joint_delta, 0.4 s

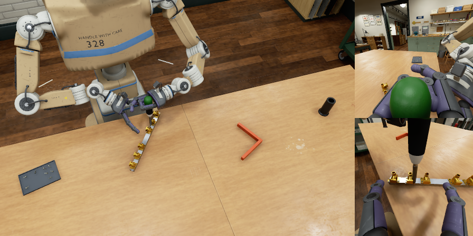R joints 43 28 -91 118 13 -48 135, 372 30 50, 58 66 -47, 75 -66 0, 126, tips 0 -75 146, 0 74 146. L joints 31 24 -35 99 -45 12 129, 409 -19 173, 17 -98 -2, -99 -17 1, 0, tips 0 2 140, 0 19 70. Torso joints 427. Base. Camera 1150 -151 1131, -54 24 -81, 40 92 1

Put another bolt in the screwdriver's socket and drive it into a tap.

R500500500500499499501500t500500500i500500500 L494499500493503509493500t500494498i499470450 B500500500
